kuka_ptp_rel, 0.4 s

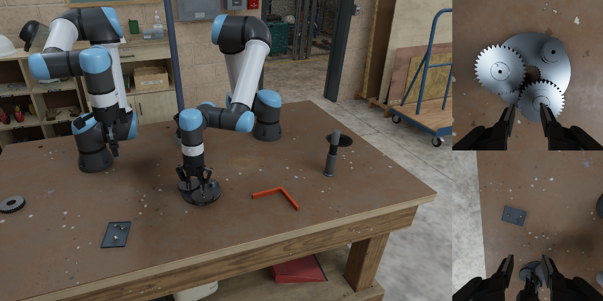R joints -2 -11 107 96 90 86, 473 -297 301, 0 1 -100, -100 -3 0, 45. L joints 37 25 102 128 90 9, 453 -48 73, 1 -1 -100, 47 88 0, 40. Camera 1419 -227 825, -81 25 -52, 30 95 -1

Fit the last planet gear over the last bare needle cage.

R: PTP_REL {A1 -10.76, A2 -6.82, A3 10.08, A4 3.27, A5 0.23, A6 -22.96}
L: PTP_REL {A1 -3.86, A2 -8.09, A3 4.70, A4 -3.95, A5 -0.01, A6 -3.93}
